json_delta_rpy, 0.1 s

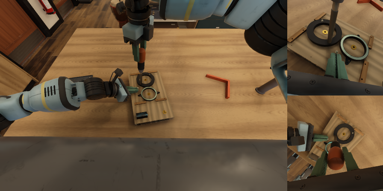R 544 20 230, -1 1 -100, 86 -51 -1, 37. L 497 49 48, 40 -68 -61, -86 -51 0, 2. Base. Camera 195 1 496, 51 1 -86, 1 -100 0

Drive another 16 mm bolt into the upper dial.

{"right": {"grip": 0.00}, "left": {"grip": 0.00}}
